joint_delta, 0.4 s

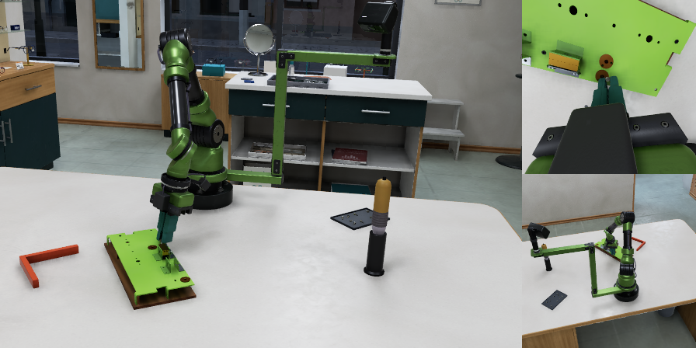R joints 20 27 28 117 -49 48 50, 387 -14 48, 8 -18 -98, -50 -86 11, 6. Camera 1586 345 612, -95 -10 -31, -12 99 4

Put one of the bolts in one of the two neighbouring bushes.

R497504497501497495505514
